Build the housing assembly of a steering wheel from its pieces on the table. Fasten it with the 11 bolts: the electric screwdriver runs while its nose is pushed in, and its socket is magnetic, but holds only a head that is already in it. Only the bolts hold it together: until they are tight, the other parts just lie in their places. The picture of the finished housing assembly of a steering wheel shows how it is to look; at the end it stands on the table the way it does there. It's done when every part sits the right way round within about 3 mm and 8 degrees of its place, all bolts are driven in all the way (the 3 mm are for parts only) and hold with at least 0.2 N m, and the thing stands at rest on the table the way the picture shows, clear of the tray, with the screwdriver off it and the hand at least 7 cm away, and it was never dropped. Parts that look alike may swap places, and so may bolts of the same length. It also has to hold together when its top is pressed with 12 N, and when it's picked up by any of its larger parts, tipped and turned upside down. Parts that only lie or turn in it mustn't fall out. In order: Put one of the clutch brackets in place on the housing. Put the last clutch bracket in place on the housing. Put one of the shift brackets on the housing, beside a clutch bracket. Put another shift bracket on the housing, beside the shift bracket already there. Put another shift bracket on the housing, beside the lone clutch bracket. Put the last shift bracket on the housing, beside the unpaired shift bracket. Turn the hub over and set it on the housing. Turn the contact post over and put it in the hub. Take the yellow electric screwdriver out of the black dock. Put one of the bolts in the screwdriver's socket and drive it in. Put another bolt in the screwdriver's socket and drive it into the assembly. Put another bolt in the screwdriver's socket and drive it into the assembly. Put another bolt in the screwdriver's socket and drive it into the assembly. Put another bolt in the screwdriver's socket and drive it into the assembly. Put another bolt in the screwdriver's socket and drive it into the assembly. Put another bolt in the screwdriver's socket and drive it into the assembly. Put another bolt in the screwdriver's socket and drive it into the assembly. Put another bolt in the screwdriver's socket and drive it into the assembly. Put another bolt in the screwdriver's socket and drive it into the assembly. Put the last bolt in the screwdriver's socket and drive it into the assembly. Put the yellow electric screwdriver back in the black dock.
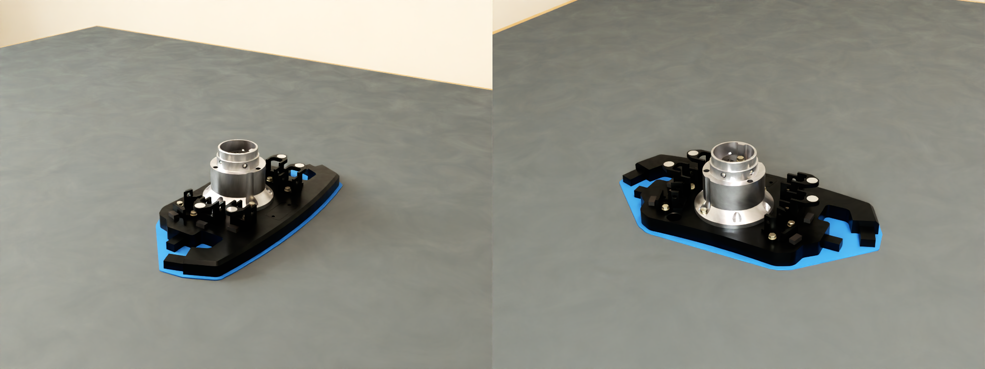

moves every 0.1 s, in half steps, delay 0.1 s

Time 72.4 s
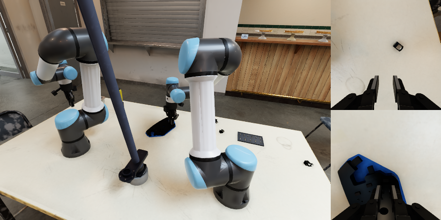C528 R510660504501600501558501418018 L335639523500600501429499570026

R498502499
R498504499
hold
hold
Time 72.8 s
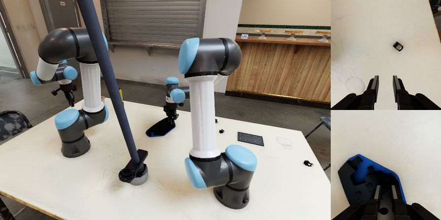C528 R510660504501600501558501418018 L335639523500600501429499570026

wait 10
R500502500500500500515
R500502500500500500508
hold
hold
R500498500
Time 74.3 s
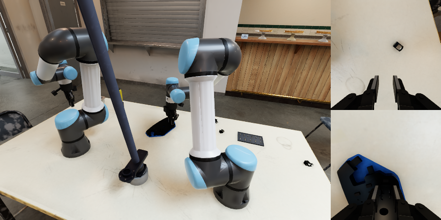C528 R510661504501600501558501418026 L335639523500600501429499570026

R500492500
R500484500
R500470500
R501456498
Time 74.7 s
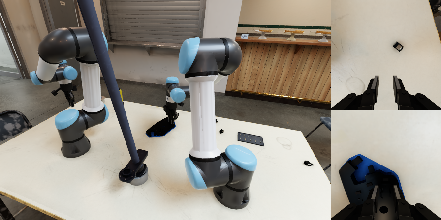C528 R510658504501600502558501418026 L335639523500600501429499570026

R501456498
R500470500
R500486500
R500496500
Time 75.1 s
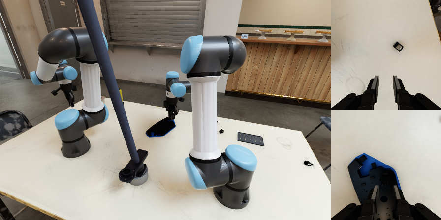C528 R510650504501600502558501418026 L335639523500600501429499570026

hold
hold
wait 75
R504500501501500498520 L499500502497498500506
R519500503505498497500 L496502502494494500500
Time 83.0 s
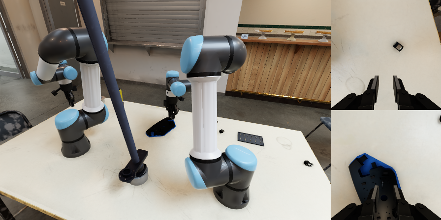C528 R511650504501600502558501418026 L335639523500600500429499570026

R536502504509496492500 L492504503490490499500
R558502503513494488500 L488506505483484498500
R578498504519492484500 L485510505477478499500
R595496506521490481500 L479512509474474499500
